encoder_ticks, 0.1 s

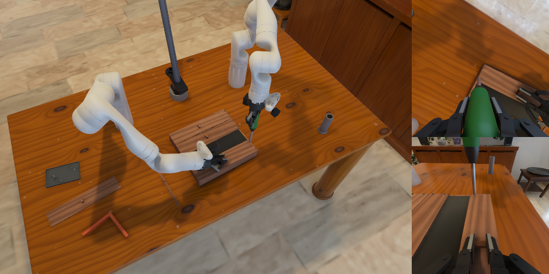R joints -15 60 -37 102 -48 33 132, 504 -16 842, -6 82 -57, 100 7 0, 19. L joints 11 25 -19 92 10 64 -63, 472 148 985, 1 1 -100, 51 -86 -1, 38. Camera 1078 -391 1966, -51 27 -82, 45 89 1
1873,2727,1632,3204,1498,2426,3552,19,2174,2331,1831,3096,2158,2781,1327,38

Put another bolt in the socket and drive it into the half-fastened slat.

1873,2727,1632,3204,1498,2426,3552,19,2172,2327,1829,3098,2157,2780,1335,0
